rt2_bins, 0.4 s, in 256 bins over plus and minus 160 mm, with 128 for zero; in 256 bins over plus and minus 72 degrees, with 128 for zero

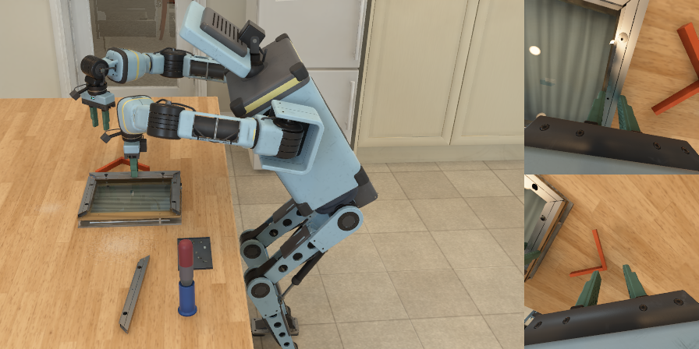R 645 -184 159, -1 0 -100, 79 -61 0, 40. L 524 -10 66, 0 0 -100, -1 -100 0, 23. Base. Camera 345 1801 1043, -12 -87 -48, -99 12 4

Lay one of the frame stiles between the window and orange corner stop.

0 128 128 128 128 128 128 162 129 128 123 128 128 128 255 128 128 128
